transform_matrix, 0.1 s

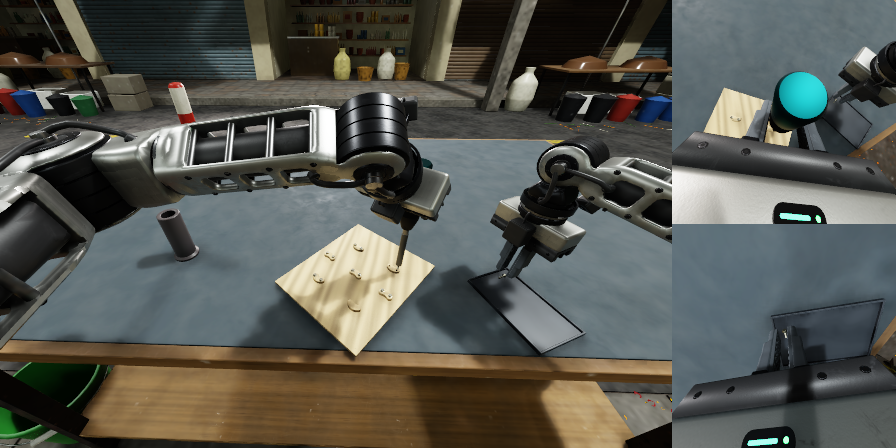R 471 -303 29, 0 0 -100, -90 -44 0, 12. L 472 -101 156, 58 -41 -71, -57 -82 0, 34. Base. Camera 127 4 381, 79 4 -61, 5 -100 0
right matrix: 0.441 -0.898 0.000 0.471 -0.898 -0.441 -0.001 -0.303 0.001 0.000 -1.000 0.029; gripper: 0.012
left matrix: 0.579 -0.574 0.579 0.472 -0.404 -0.819 -0.408 -0.101 0.708 0.003 -0.706 0.156; gripper: 0.034
base: 0.000 0.000 0.000

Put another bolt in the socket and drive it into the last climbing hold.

right matrix: 0.441 -0.898 0.002 0.472 -0.898 -0.441 -0.001 -0.307 0.002 -0.001 -1.000 0.027
left matrix: 0.579 -0.574 0.579 0.472 -0.404 -0.819 -0.408 -0.101 0.709 0.002 -0.705 0.157; gripper: 0.000
